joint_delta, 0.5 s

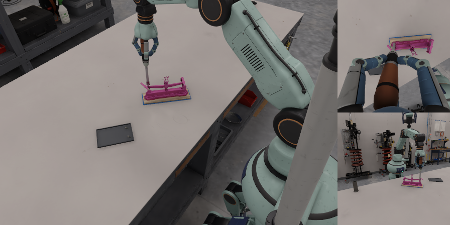R joints 10 40 59 5 70 157, 615 -98 227, 2 5 -100, -98 -20 -3, 22, tips 0 -25 145, 14 8 143, -15 7 144. Torso joints 253. Base. Camera -19 567 836, 42 -54 -73, -79 -61 -1

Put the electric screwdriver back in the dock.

R501519463499534191485t498530483i478485483m530478473 B500500500
